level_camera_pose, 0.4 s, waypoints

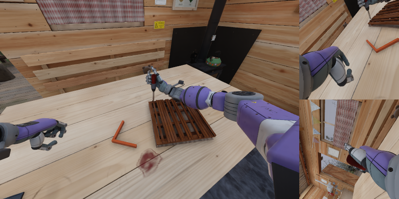R -26 278 508, -89 -35 -28, -29 -4 96, 0, tips 67 95 79, 22 48 86, 5 43 79, -12 40 72. L -345 366 185, 0 100 0, -14 0 -99, 4, tips 17 -33 107, 18 -61 108, 7 -43 74, -10 -40 66. Base. Head -28 41. Camera 510, 0 65 76, 100 0 0
R493569377411465472471496596000t500500500i500500500m500500500r500500500 L414592296500600500486500401004t500500500i500500500m500500500r500500500 B500500500 E500500

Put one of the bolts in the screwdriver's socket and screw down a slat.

R493571377411465471471496596000t497502501i500498494m500501493r500501494 Li500499501
